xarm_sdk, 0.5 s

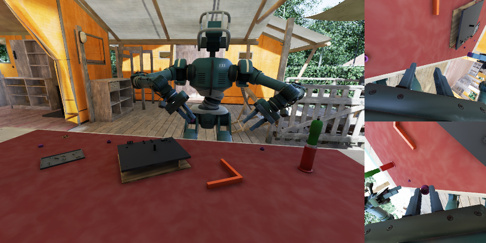R 519 -98 155, 2 69 -72, -18 -71 -68, 18. L 489 169 130, 0 -70 -71, 0 -71 70, 40. Base. Camera 1260 -47 370, -95 -12 -30, -13 99 2
right.set_servo_cartesian([519.0, -98.2, 154.9, -136.7, 6.4, -8.3])
right.set_gripper_position(142)
left.set_servo_cartesian([489.2, 168.9, 130.1, 135.4, 0.1, 0.2])
left.set_gripper_position(308)
base.move(0.0, 0.0, 0.0)

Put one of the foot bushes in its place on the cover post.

right.set_servo_cartesian([529.0, -178.2, 122.8, -174.9, 1.3, -18.9])
right.set_gripper_position(96)
left.set_servo_cartesian([473.2, 246.9, 67.6, 175.8, -0.1, 0.1])
